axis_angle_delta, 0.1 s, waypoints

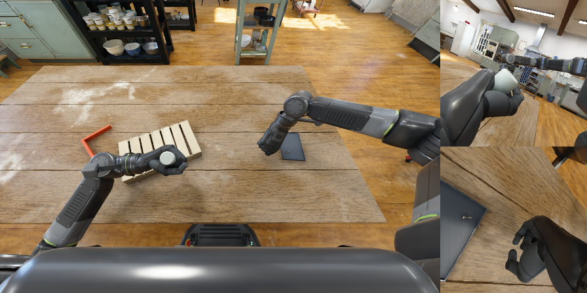R 447 -195 800, 48 13 -87, -86 27 -43, 2, tips 17 34 106, 18 60 108, 7 43 74, -10 40 66, -21 39 59. L 255 88 948, -45 -84 -29, -72 54 -43, 0, tips 35 -63 103, 20 -37 69, 5 -35 69, -9 -31 64, -21 -30 62. Base. Head 0 53. Camera 103 0 1325, 53 0 -85, 0 -100 0

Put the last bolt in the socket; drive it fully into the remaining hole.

right position: -1.0 -3.0 0.0; rotation: -0.57 0.55 0.62 18.2; gripper: 0.2; thumb: 0.0 0.1 0.0; index: 0.0 0.0 0.0; middle: 0.0 0.0 -0.1; ring: 0.0 0.0 0.0; little: 0.0 0.0 0.0
left position: 0.0 0.0 0.0; rotation: 0.85 -0.53 -0.01 0.2; thumb: -0.1 -0.3 -0.1; index: 0.0 -0.9 -1.3; middle: 0.0 -1.1 -1.0; ring: -0.1 -1.3 -1.1; little: -0.1 -1.1 -1.5
base: 0.0 0.0 0.0
head: 0.2 0.0
